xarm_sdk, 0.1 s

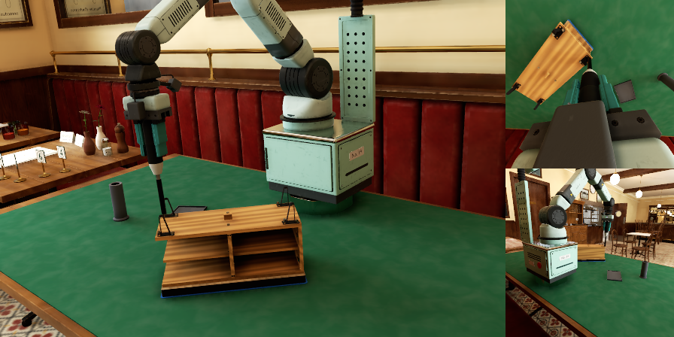R 532 -64 295, 0 3 -100, 24 -97 -3, 33. Camera 1178 846 573, -69 -66 -30, -67 74 -8
arm.set_servo_cartesian([532.0, -64.3, 294.9, -178.5, -0.3, 14.0])
arm.set_gripper_position(298)

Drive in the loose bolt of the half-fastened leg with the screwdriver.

arm.set_servo_cartesian([530.7, -62.8, 294.9, -178.8, 0.0, 14.0])
arm.set_gripper_position(4)
